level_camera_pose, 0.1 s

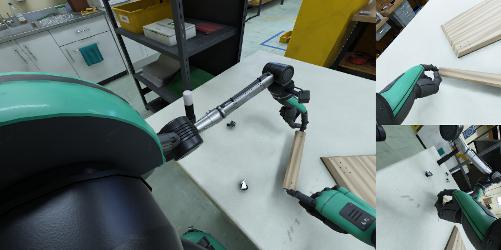R 278 482 122, 14 93 34, -61 -19 77, 0, tips 32 78 94, 29 108 122, 5 41 64, -10 38 58, -22 37 55. L 297 463 378, -17 97 -19, -97 -20 -13, 0, tips 32 -78 94, 28 -108 122, 5 -40 64, -10 -37 59, -22 -37 54. Base. Head 50 42. Camera 520, -8 73 68, 99 11 0
R569621281514593534439481577000t500500500i500500500m500500500r500500500l500500500 L574616345483597481403480487000t500500500i500500500m500500500r500500500l500500500 B500500500 E500500

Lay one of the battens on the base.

R579620270512593534436481574000i495500500m500499501 L574616336483596478403479486000i502508502l500500501
